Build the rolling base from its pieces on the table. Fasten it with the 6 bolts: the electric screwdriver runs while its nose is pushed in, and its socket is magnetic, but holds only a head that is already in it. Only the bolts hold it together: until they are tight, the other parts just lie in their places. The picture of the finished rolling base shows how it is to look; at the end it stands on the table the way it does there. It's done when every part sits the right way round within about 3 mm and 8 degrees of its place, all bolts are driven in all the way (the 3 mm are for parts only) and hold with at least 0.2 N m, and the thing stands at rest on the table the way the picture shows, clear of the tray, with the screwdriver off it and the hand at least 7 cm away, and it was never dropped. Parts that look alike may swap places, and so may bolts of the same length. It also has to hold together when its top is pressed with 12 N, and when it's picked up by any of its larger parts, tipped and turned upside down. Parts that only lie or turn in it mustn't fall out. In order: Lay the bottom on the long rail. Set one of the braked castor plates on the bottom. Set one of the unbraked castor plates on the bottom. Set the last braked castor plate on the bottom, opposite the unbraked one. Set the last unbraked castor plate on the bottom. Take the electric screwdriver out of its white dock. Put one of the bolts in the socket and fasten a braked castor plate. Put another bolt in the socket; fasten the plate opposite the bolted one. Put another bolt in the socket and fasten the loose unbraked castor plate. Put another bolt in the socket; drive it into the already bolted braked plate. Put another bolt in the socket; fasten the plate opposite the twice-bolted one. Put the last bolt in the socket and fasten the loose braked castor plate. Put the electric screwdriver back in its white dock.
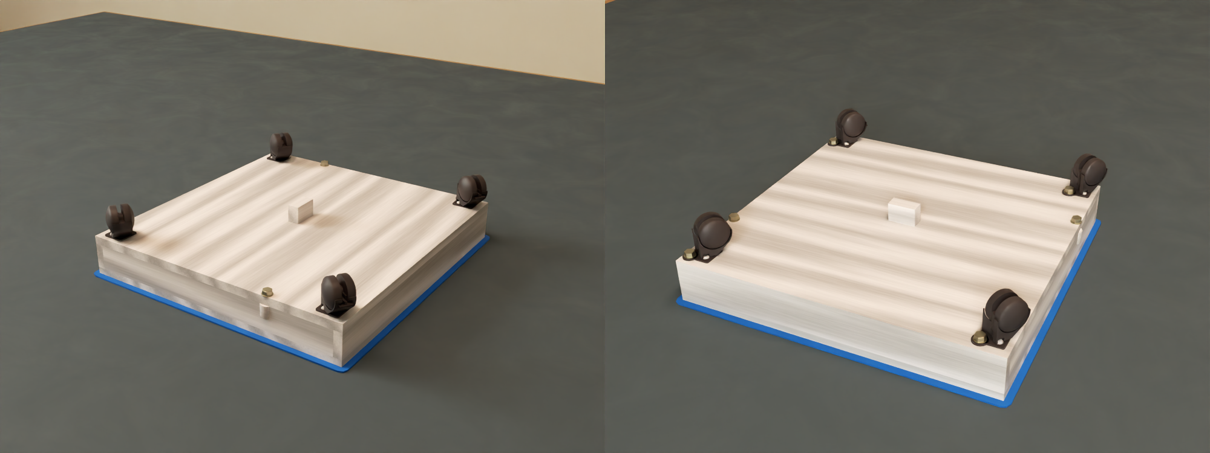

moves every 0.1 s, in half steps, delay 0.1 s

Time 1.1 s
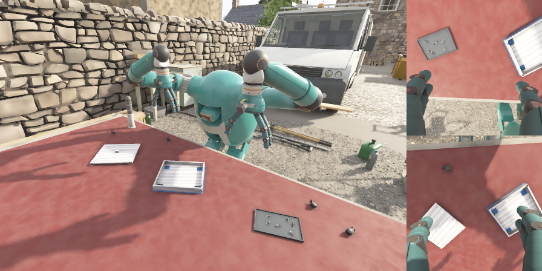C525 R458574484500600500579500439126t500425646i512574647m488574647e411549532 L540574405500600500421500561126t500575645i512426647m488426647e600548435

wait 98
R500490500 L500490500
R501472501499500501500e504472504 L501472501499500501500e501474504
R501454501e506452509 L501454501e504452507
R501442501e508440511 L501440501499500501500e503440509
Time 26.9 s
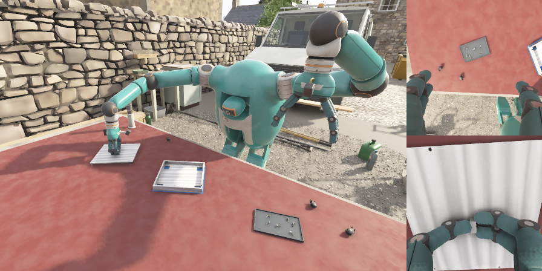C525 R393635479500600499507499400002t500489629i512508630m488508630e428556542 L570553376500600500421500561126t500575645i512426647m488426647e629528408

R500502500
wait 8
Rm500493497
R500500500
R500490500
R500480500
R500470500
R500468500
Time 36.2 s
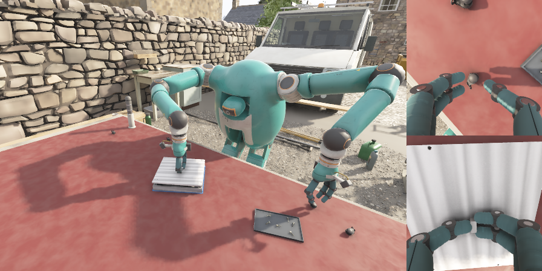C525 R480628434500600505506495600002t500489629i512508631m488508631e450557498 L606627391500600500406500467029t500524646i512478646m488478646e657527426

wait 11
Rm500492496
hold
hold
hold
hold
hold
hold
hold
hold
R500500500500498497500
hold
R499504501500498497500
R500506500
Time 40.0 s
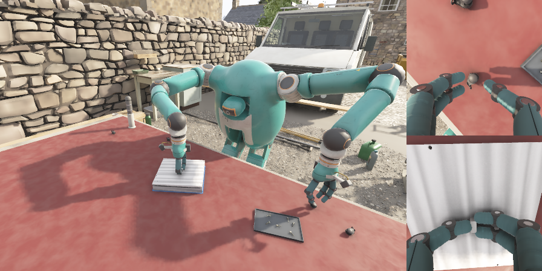C525 R480630434502600505505495600002t500489629i512508630m488508631e450558499 L606627391500600500406500467029t500524646i512478646m488478646e657527426

hold
R501500501
R501502501
R500502503
hold
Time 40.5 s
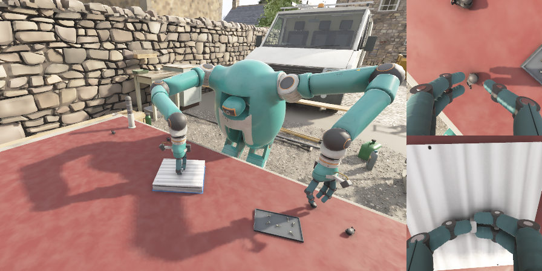C525 R480630434502600505505495600002t500489629i512508630m488508631e450558499 L606627391500600500406500467029t500524646i512478646m488478646e657527426

hold
R499500499
R499502499
hold
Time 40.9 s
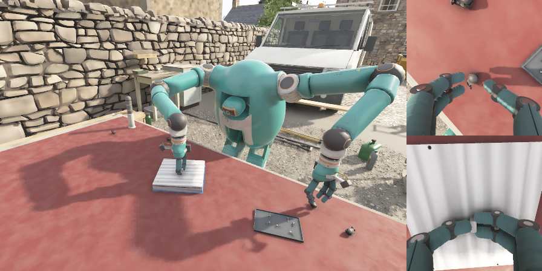C525 R480631434502600505505495600002t500489629i512508630m488508631e450558499 L606627391500600500406500467029t500524646i512478646m488478646e657527426

R500502500
hold
R500502500
hold
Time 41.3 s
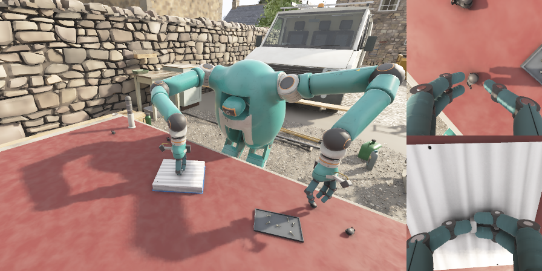C525 R480631434502600505505495600002t500489629i512508630m488508631e450558499 L606627391500600500406500467029t500524646i512478646m488478646e657527426

hold
Rt500509494i500492496m500492495
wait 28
Rm500492496
hold
Rt500506496i500495497m500495497
Rt500502499i500499499m500499499
Rt500499500i500501500m500501500
Rt500497500i500503500m500503500
Rt500496500i500504500m500504500
Rt500493500i500508500m500509500
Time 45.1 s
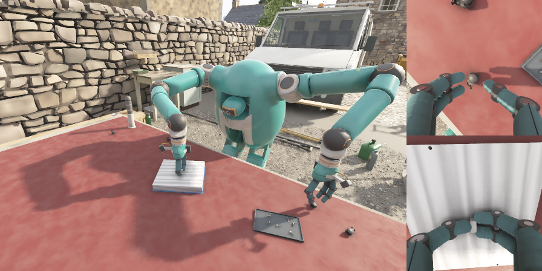C525 R480631434502600505505495600007t500486629i512510630m488510631e450559499 L606627391500600500406500467029t500524646i512478646m488478646e657527426

Rt500491500i500511500m500512500
Ri500510500
Rm500506500
hold
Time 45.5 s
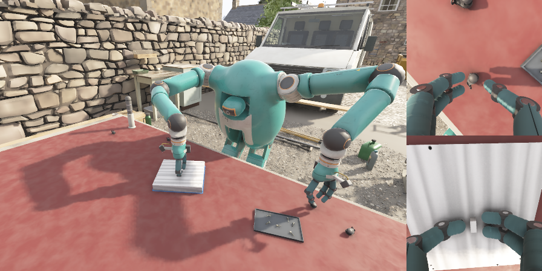C525 R480631434502600505505495600025t500478629i512520630m488520631e450559499 L606627391500600500406500467029t500524646i512478646m488478646e657527426

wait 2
R500498500
R500490500
R500478500
R500464500
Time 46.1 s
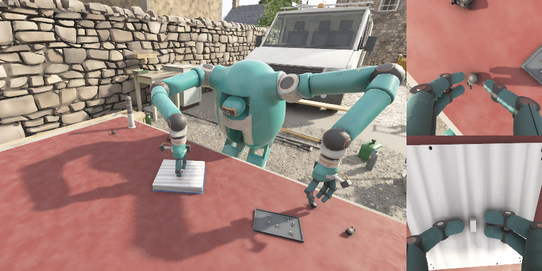C525 R480630434502600505504495600026t500477629i512521631m488521631e450557499 L606627391500600500406500467029t500524646i512478646m488478646e657527426

R500458500
R500464500
R500478500
R500490500
